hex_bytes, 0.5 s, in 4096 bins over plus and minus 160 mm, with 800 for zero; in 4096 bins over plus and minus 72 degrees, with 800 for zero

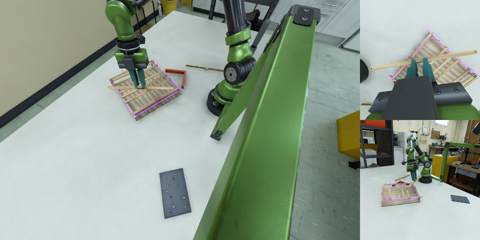R -163 359 362, 0 98 -22, -100 1 2, 17. Camera 528, 0 88 47, 100 0 0

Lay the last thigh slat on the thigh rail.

5B874C9B892C9B8518FFF
